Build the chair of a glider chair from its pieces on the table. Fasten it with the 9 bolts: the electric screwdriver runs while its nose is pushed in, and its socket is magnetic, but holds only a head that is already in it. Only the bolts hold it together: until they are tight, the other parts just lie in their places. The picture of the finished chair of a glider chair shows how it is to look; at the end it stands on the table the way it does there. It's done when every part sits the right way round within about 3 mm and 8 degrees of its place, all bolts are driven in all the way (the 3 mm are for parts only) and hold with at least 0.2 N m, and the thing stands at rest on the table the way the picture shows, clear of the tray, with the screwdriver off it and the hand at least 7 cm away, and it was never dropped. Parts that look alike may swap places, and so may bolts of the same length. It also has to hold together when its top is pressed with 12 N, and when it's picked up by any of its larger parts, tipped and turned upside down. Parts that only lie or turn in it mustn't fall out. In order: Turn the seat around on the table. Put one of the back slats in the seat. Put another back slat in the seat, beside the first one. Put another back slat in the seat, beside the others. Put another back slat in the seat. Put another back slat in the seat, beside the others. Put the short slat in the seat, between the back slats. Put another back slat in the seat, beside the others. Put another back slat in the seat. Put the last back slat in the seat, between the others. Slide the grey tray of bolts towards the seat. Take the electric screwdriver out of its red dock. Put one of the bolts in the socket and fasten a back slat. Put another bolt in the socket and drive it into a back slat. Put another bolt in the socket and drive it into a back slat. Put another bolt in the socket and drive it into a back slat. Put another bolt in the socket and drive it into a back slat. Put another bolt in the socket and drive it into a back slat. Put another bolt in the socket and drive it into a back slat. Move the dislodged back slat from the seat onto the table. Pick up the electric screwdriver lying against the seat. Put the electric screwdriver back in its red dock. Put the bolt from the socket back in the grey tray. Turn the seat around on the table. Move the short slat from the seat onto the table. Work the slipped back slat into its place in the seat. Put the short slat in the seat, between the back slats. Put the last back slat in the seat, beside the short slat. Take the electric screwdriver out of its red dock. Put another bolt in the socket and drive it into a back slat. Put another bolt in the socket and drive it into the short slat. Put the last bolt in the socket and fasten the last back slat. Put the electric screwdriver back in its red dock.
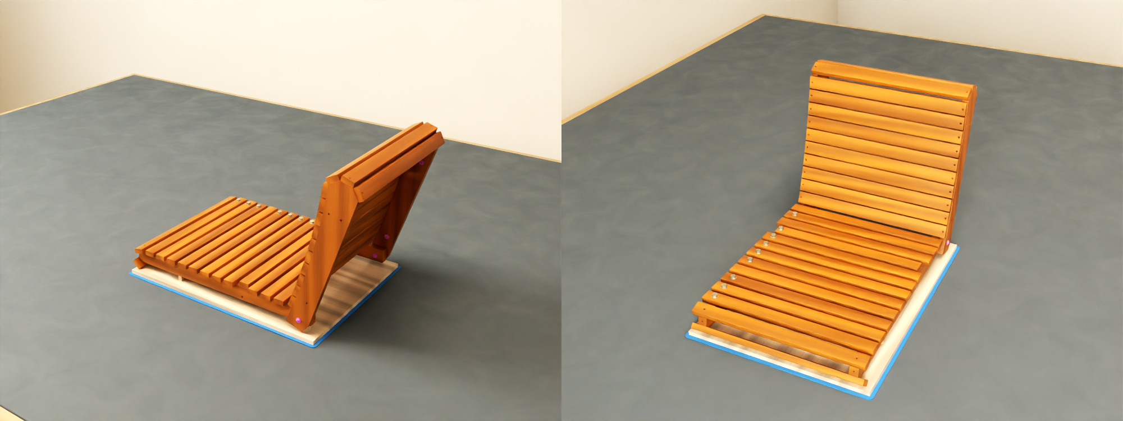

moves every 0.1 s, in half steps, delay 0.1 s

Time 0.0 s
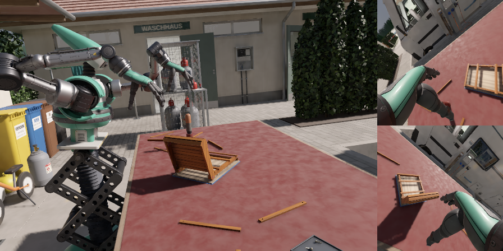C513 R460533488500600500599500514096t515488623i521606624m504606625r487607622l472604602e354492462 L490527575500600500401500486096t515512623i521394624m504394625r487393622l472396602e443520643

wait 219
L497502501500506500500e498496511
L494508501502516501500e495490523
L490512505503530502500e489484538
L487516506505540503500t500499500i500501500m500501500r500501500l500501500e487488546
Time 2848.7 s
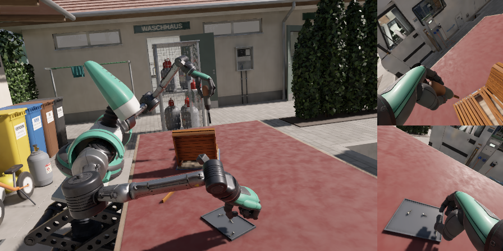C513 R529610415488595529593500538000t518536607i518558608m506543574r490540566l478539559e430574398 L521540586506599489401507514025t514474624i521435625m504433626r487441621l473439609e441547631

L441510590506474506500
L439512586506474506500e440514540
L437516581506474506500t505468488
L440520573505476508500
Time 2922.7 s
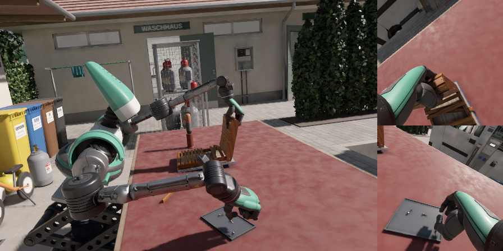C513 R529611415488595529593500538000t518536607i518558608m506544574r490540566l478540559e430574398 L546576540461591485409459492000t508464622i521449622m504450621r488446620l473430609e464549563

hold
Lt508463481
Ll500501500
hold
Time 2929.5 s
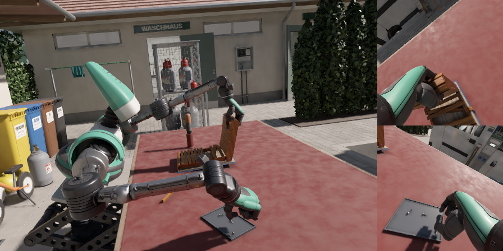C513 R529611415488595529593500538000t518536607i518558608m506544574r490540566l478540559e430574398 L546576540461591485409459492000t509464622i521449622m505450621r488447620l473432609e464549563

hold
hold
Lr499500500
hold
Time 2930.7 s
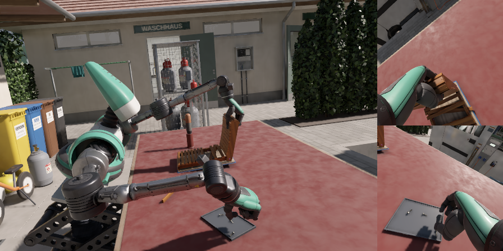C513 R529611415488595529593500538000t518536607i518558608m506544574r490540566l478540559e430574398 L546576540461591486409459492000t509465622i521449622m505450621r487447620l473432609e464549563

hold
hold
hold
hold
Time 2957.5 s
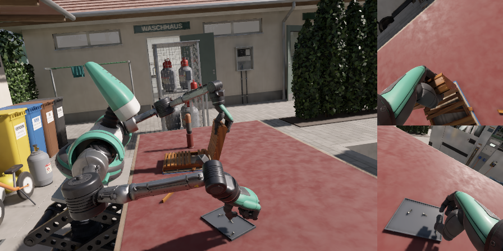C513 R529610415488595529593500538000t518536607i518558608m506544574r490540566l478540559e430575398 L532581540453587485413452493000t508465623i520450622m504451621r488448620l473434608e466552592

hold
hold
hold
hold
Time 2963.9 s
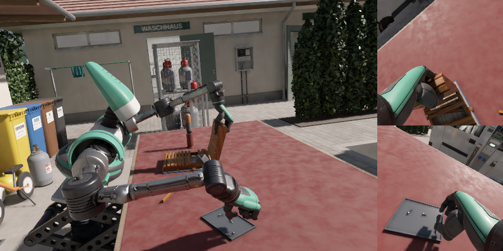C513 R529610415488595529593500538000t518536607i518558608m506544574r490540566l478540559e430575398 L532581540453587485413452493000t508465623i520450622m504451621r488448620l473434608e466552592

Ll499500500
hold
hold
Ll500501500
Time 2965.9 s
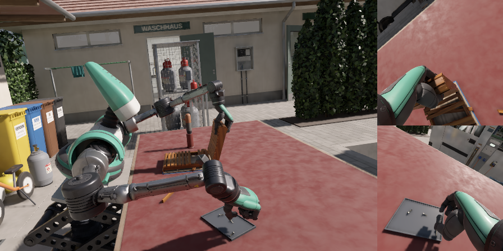C513 R529610415488595529593500538000t518536607i518558608m506544574r490540566l478540559e430575398 L532581540453587485413452493000t508465623i520450622m504451621r488448620l473434608e466552592

hold
hold
hold
hold
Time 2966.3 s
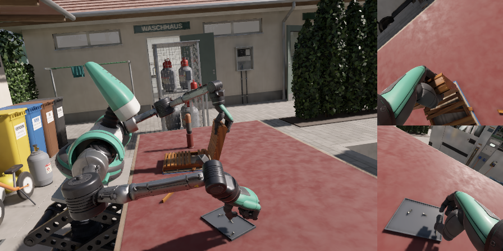C513 R529610415488595529593500538000t518536607i518558608m506544574r490540566l478540559e430575398 L532581540453587485413452493000t508465623i520450622m504451621r488448620l473434608e466552592

hold
hold
hold
hold
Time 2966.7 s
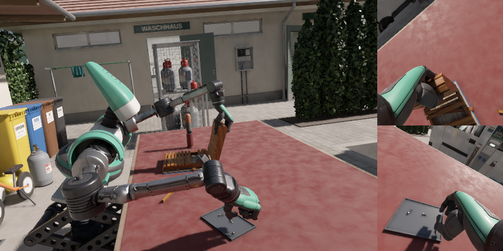C513 R529610415488595529593500538000t518536607i518558608m506544574r490540566l478540559e430575398 L532581540453587485413452493000t508465623i520450622m504451621r488448620l473434608e466552592

hold
hold
hold
Ll499500500
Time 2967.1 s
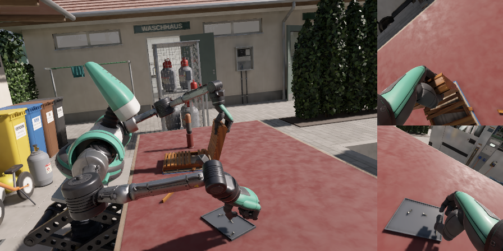C513 R529610415488595529593500538000t518536607i518558608m506544574r490540566l478540559e430575398 L532581540453587485413452493000t508465623i520450622m504451621r488448620l473434608e466552592

hold
hold
Ll500501500
hold
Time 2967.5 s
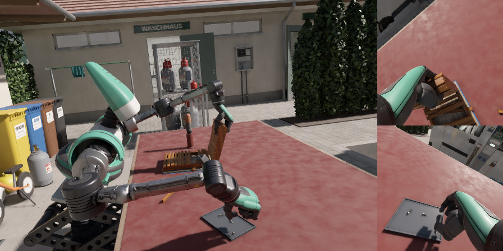C513 R529610415488595529593500538000t518536607i518558608m506544574r490540566l478540559e430575398 L532581540453587485413452493000t508465623i520450622m504451621r488448620l472433608e466552592

hold
hold
hold
Ll501501500
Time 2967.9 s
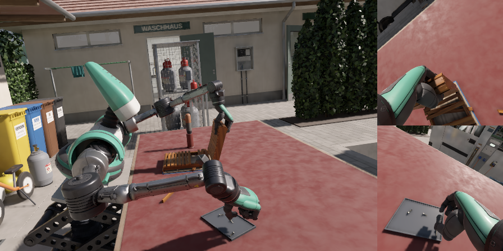C513 R529610415488595529593500538000t518536607i518558608m506544574r490540566l478540559e430575398 L532581540453587485413452493000t508465623i520450622m504451621r488448620l472434608e466552592

hold
hold
hold
hold
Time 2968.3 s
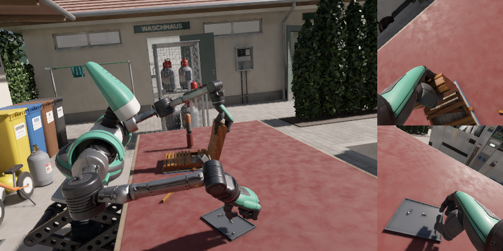C513 R529610415488595529593500538000t518536607i518558608m506544574r490540566l478540559e430575398 L532581540453587485413452493000t508465623i520450622m504451621r488448620l473434609e466552592

hold
L500504500t503477491i500505498m501509495
Lt500496499i500501500m500502499l500501500
Lt500501500i500499500m500499500r500499500l500499500
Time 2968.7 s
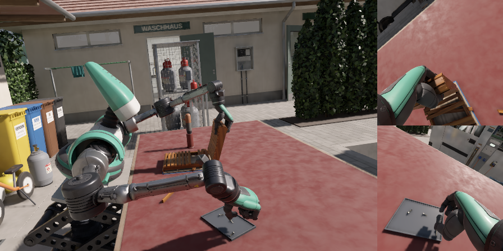C513 R529610415488595529593500538000t518536607i518558608m506544574r490540566l478540559e430575398 L532581539453587485413452493000t508466623i520450622m504451621r488448620l473434609e466552592

Lt500501500i500498500m500498500r500498500l500498500
Lt500501500i500498500m500497501r500497500l500497500
Li500497500m500496500r500496500l500497500
Lt503506500i500489501m500489502r500489501l500493500
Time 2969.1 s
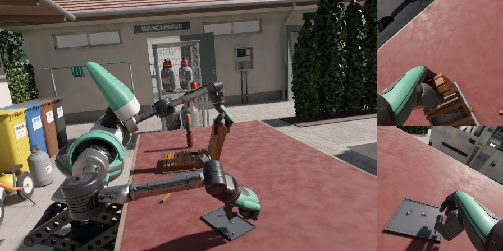C513 R529611415488595529593500538000t518536607i518558608m506544574r490540566l478540559e430575398 L532582540453587485413452492005t508469623i521448622m504449621r488446619l472432609e466552592

Lt506513501i500482502m500483503r500487501l501490500
Lt506519501i500478503m500479504r500483502l500483501
Lt504518501i500478502m500478503r500481502l500482499
Lt502517501i500480501m500480502r500478501l500483497
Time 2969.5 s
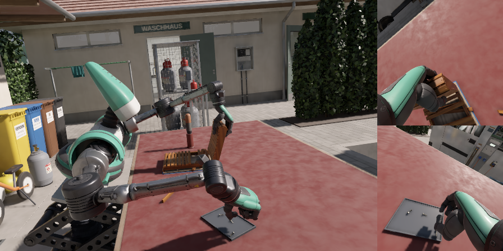C513 R529610415488595529593500538000t518536607i518558608m506544574r490540566l478540559e430575398 L532582540453587485413452492033t513480624i521431625m504432624r488433621l473420609e466552592

Lt501517500i500481500m500479500r500482501l500486495
Li500486500m500485500r500484499
Ll500496498
Lt500502500l500501500
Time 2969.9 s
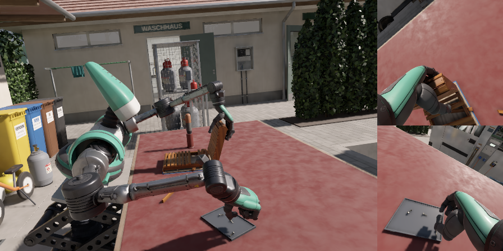C513 R529610415488595529593500538000t518536607i518558608m506544574r490540566l478540559e430575398 L532582540453587485413452492082t515502624i521405626m504405625r488406622l472400605e466552592

Ll500502501
L500496500l500502501
L503490502l500502501
L507482504l500501501
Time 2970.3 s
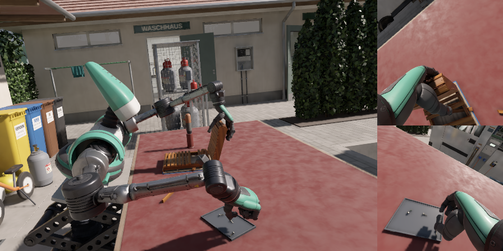C513 R529610415488595529593500538000t518536607i518558608m506544574r490540566l478540559e430575398 L532581540453587485413452492084t515503624i521404626m504404626r488403621l472402606e466552592

L511476505499500497500
L516468505501500496500e495478482
L517462507501500491500
L518458505501500484500
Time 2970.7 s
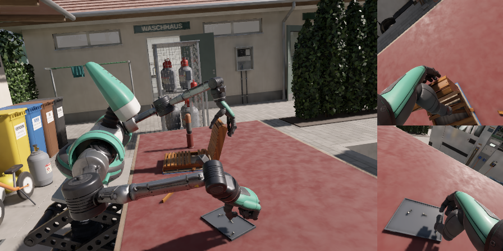C513 R529611415488595529593500538000t518536607i518558608m506544574r490540566l478540559e430575398 L534576541455588485412453493084t515503624i521404626m504404626r488403621l472404606e465550589

L517456507500500478500
L514458507502500475500
L510462507501500472500
L502468504501500469500
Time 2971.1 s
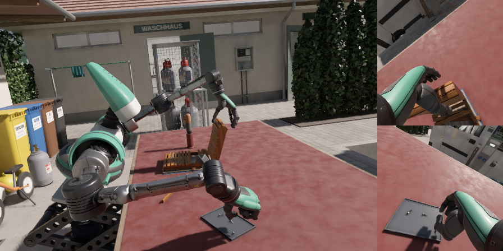C513 R529610415488595529593500538000t518536607i518558608m506544574r490540566l478540559e430575398 L538568542468594486406467492084t515503624i521404626m504404625r488403621l473404607e464546589

L495472504500500467500
L485476505500500467500
L475482502502500468500
L463486502501500472500
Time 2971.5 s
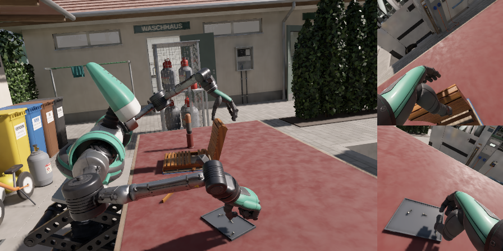C513 R529610415488595529593500538000t518536607i518558608m506544574r490540566l478540559e430575398 L538563543490599486401489492084t515503624i521404626m504404625r488403621l473404607e460544600

L450486500501500477500
L438486500500500481500
L426490500500500486500e464490551
L422494499499500490500
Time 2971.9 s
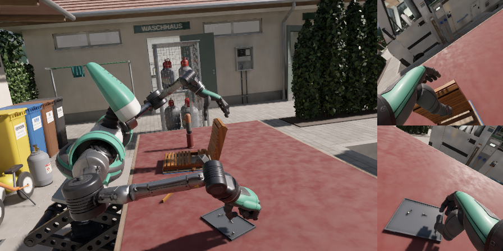C513 R529610415488595529593500538000t518536607i518558608m506544574r490540566l478540559e430575398 L528561543507599487400506492084t515503624i521404626m504404625r488403621l473404607e454543612

L426496497500500493500
L439502498
L458500499
L474500500
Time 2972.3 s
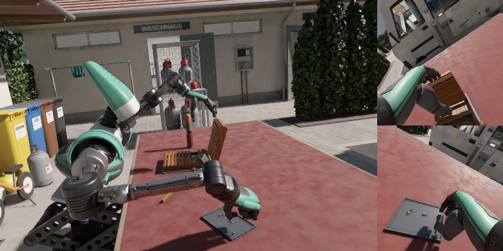C513 R528611415488595529593500538000t518536607i518558608m506544574r490540566l478540559e430574398 L515560542512598487401511492084t515503624i521404626m504404625r488403621l473404607e448542620

hold
L496500499500502500500
hold
hold
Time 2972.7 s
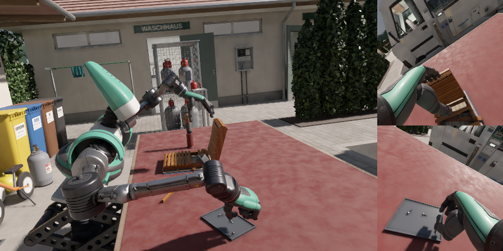C513 R529610415488595529593500538000t518536607i518558608m506544574r490540566l478540559e430574398 L512560542512598487401511492084t515503624i521404626m504404625r488403621l473404607e447542621

L500498500
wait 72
Lt500501500i499498500m500508499r500503500
Lt500504500i497495500m500529490r499520496l501511503
Lt500507499i495492499m501547468r501550476l504539498
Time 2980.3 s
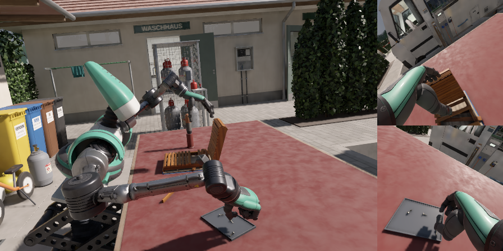C513 R529610415488595529593500538000t518536607i518558608m506544574r490540566l478540559e430574398 L512560542511598487401511492083t515504624i520402626m504409625r488405621l473404607e447542621

Lt501508499i496493498m502542455r502550456l507556475
Lt500505499r503533455l505543452
Ll501516458
Lm501502493l500500476
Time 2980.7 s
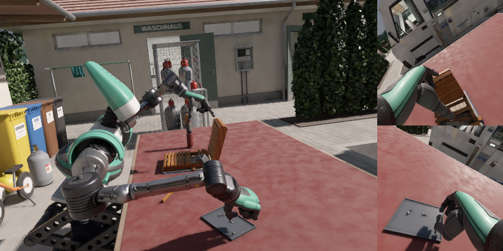C513 R529610415488595529593500538000t518536607i518558608m506544574r490540566l478540559e430574398 L512560542512598487401511492072t515512623i516395624m505456580r490460576l479463574e447542621

Lm501500495r500500494l501500494
Lr500500495l501500496
Lr500500498l500500498
Lr500500498
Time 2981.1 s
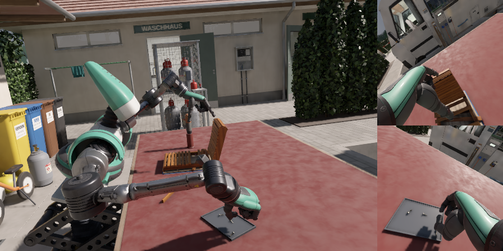C513 R529610415488595529593500538000t518536607i518558608m506544574r490540566l478540559e430574398 L512560542512598487401511492072t515512623i516394624m507457575r490460567l479462560e447542621

hold
Lt500499500i499502500
Lt500493501i499507502
Lt500489501i500512501
Lt500487500i500515498
Lt500488496i500512495
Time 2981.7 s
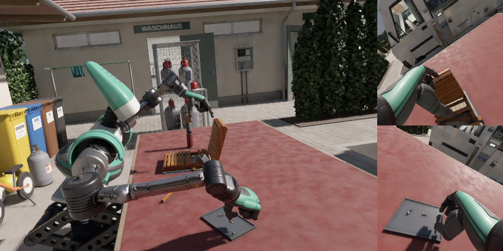C513 R529610415488595529593500538000t518536607i518558608m506544574r490540566l478540559e430574398 L512560542511598487401511492058t515503624i515404625m507457574r490460566l479461559e447542621

Lt500488489i500511488
Lt501486485i501510488
Lt502483495i501512499m500500498r500499498l500499499
Lt501478495i503521491m500500497r500500497l501500498
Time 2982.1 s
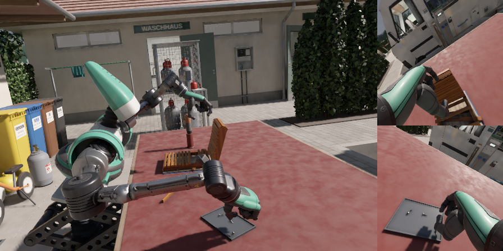C513 R529610415488595529593500538000t518536607i518558608m506544574r490540566l478540559e430574398 L512560542511598487401511492032t516486612i516421613m507457574r490460566l479461559e447542621

Lt500501495i500500494m499500500r500499500l500500501
Lm500500502r500500501l500500501
Lm500500502
Lt499506500i500503500
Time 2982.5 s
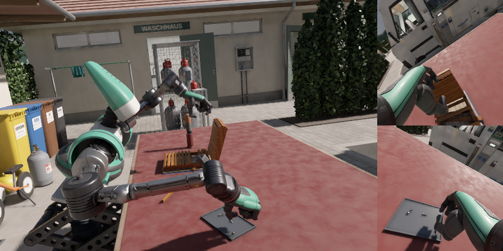C513 R529610415488595529593500538000t518536607i518558608m506544574r490540566l478540559e430574398 L512560542511598487401511492026t516482608i516424608m506457574r490460566l479461559e447542621

Lt500498499i501508500
Lt501491499i501510500
Lt502490499i501505500
Lt501496499i501503500
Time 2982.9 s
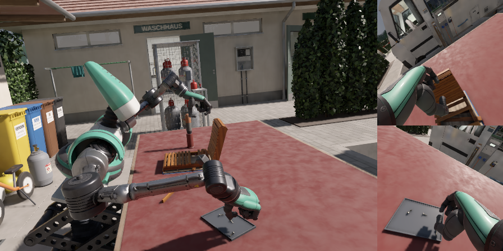C513 R529610415488595529593500538000t518536607i518558608m506544574r490540566l478540559e430574398 L512560542511598487401511492020t516479607i517432608m506457574r490460566l479461559e447542621

Li500501500
Lt500501500
Lt500497500
Lt500497500
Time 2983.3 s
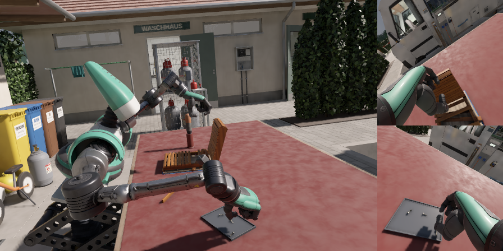C513 R529610415488595529593500538000t518536607i518558608m506544574r490540566l478540559e430574398 L512560542512598487401511492017t517477606i517433608m506457574r490460566l479461559e447542621

Lt500497499i501504499m500500499
Lt500494498i501508497m500500497r500500497l500500497
Lt501492497i502509496l501500497
Lt500500501i499497501m500500501r500500501l500500501
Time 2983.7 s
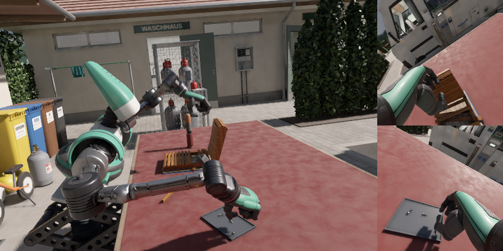C513 R529610415488595529593500538000t518536607i518558608m506544574r490540566l478540559e430574398 L512560542511598487401511492009t517471605i518438606m506457572r490460564l478461558e447542621

Lr500500502l500500502
Ll500500502
Lr500500501
hold
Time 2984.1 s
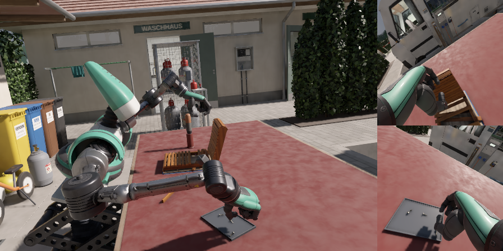C513 R529610415488595529593500538000t518536607i518558608m506544574r490540566l478540559e430574398 L512560542511598487401511492012t517472606i517434608m506457574r490460566l479461559e447542621

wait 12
R500496500t500496500i500505500
R500486500t500491501i499508500
R500476500
R497474501501500498500t499495500
R497478501
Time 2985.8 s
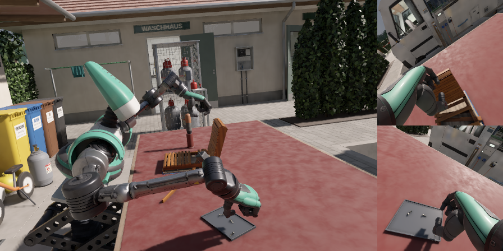C513 R529608415488595529593500538012t518528607i518566608m506544574r490540566l478540559e431574398 L512560542511598487401511492012t517472606i517434608m506457574r490460566l479461559e447542621

Ri500501500
hold
R500500500
hold
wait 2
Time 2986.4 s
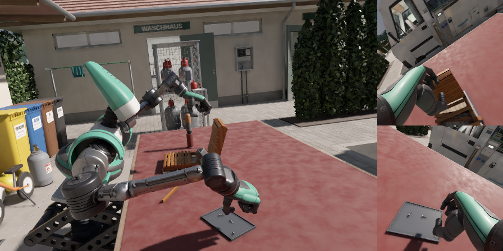C513 R528606415489595529593499538013t517527607i517567608m506544574r490540566l478540559e430574398 L512560542511598487401511492012t517472606i517434608m506457574r490460566l479461559e447542621

hold
hold
hold
hold
R500500500
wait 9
R500500500 L500500500
R500502500 L500502500e496490499
hold
Re497482501 Le492480502
Re497478501 L499504502e492480502
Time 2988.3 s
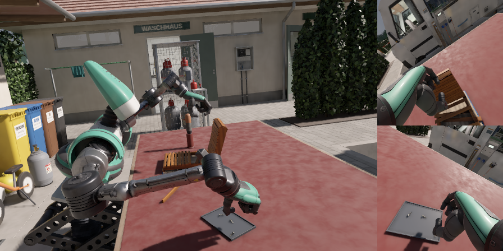C513 R529606415489595529593499538013t517527607i517567608m506544574r490540566l478540559e430573398 L513560542512598487401511493012t517472606i517434608m506457574r490460566l479461559e446541621

R500498500e496470502 Le486468503
Re498472503 Le489472502
R500504500e498468503 L500502500e487466501
Re498466503 Le486464500
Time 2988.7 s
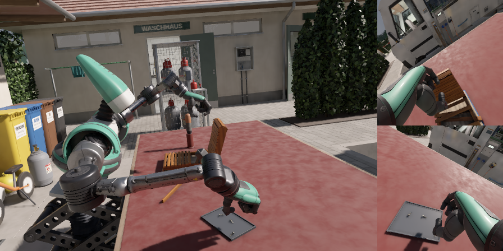C513 R529606415489595530593499538013t517527607i517567608m506544574r490540566l478540559e430568398 L512560542512598487401511493012t517472606i517434608m506457574r490460566l479461559e444536622

Re499466504 Le486462500
Re498466506 Le487462498
Re500464507 Le487458498
Re502468508 Le488462497
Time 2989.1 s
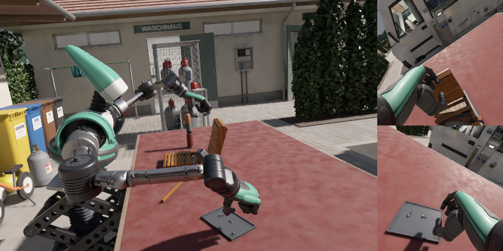C513 R529606415489595530593499538013t517527607i517567608m506544574r490540566l478540559e430562399 L513561542511598487401511493012t517472606i517434608m506457574r490460566l479461559e441528622

R500500500e501470510 L498500499e489464498
R500500500e501472510 L500500500e491466496
Re501472510 L500498500e491468496
R497500501e502478508 Le492472497
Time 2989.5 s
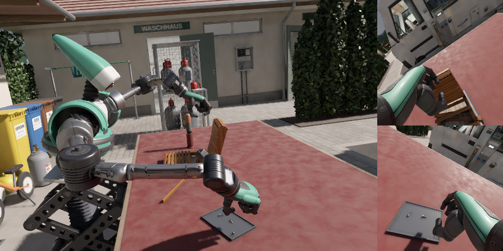C513 R529606415489595530593499538013t517527607i517567608m506544574r490540566l478540559e430555401 L512560542511598487401511493012t517472606i517434608m506457574r490460566l479461559e439520621

Re502480508
R500498500 L499498502
Re501488506
R500498500 L499498502
